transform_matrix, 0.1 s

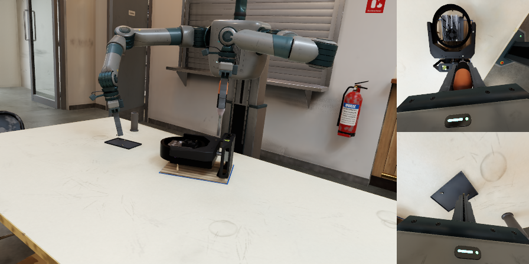R 629 -251 45, -18 14 -97, -60 -80 0, 2. L 544 251 262, 0 -1 -100, -83 -55 1, 35. Base. Camera 1597 917 475, -78 -57 -26, -60 79 8
right matrix: 0.779 -0.600 -0.181 0.629 -0.584 -0.800 0.138 -0.251 -0.228 -0.002 -0.974 0.045; gripper: 0.002
left matrix: 0.554 -0.833 0.001 0.544 -0.833 -0.553 -0.011 0.251 0.010 0.006 -1.000 0.262; gripper: 0.035
base: 0.000 0.000 0.000

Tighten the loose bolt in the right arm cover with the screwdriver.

right matrix: 0.779 -0.600 -0.181 0.629 -0.584 -0.800 0.139 -0.251 -0.228 -0.003 -0.974 0.045; gripper: 0.000
left matrix: 0.553 -0.833 -0.001 0.544 -0.833 -0.553 -0.010 0.246 0.008 0.006 -1.000 0.250; gripper: 0.025
